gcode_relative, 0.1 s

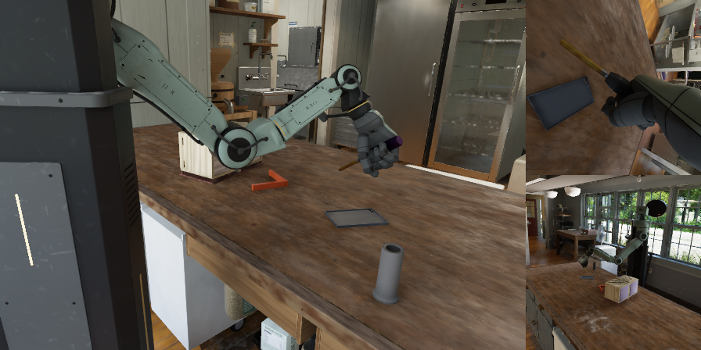R 231 -641 137, -62 2 -78, 40 -85 -34, 0, tips 44 76 123, 27 50 77, 7 48 77, -13 45 71. Base. Camera -622 -312 425, 95 -3 -32, -3 -100 2

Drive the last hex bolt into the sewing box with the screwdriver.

G91 G1 X-15.9 Y-1.6 Z-10.0 A1.6 B-0.5 C-3.4 S0.0
